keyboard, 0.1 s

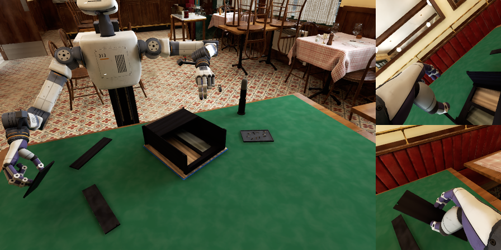R -530 524 516, 68 69 -26, -37 1 -93, 36, tips 13 21 124, 24 70 125, 7 74 125, -10 43 56, -22 42 51. L 44 419 854, 3 87 -50, -4 50 87, 70, tips 15 -5 124, 24 -89 125, 6 -89 125, -10 -40 66, -21 -39 60. Base. Camera 1441, -2 55 83, 100 4 0

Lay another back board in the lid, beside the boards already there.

R> d4 r4 w4 k1 l1 x15 L> x1
